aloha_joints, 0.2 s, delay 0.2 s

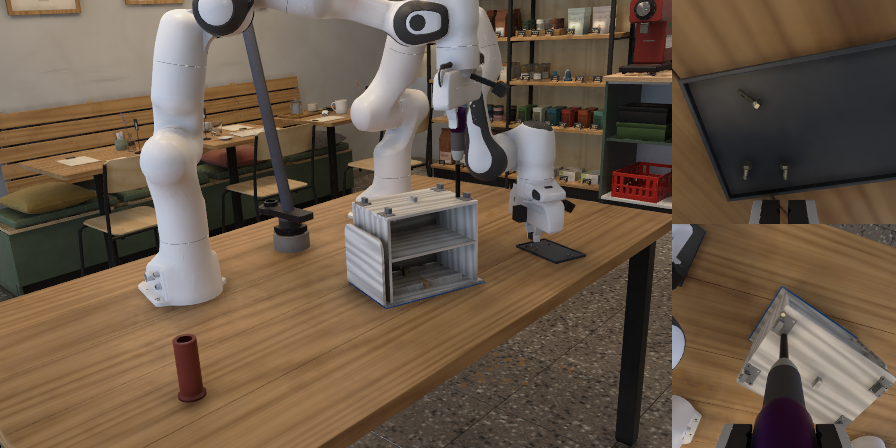R joints 48 12 -3 98 0 70 30, 497 86 1130, 0 0 -100, 26 -96 0, 36. L joints 11 23 -8 140 10 17 -126, 536 353 803, 0 0 -100, 87 -49 0, 5. Camera 1325 -1063 1343, -70 65 -30, 69 72 -6
[0.186, 0.402, -0.142, 2.448, 0.176, 0.301, -2.202, 0.06, 0.846, 0.209, -0.055, 1.702, 0.007, 1.225, 0.522, 0.46]

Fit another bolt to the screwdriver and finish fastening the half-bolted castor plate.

[0.186, 0.402, -0.142, 2.448, 0.176, 0.302, -2.202, 0.09, 0.847, 0.209, -0.055, 1.717, 0.006, 1.208, 0.523, 0.33]
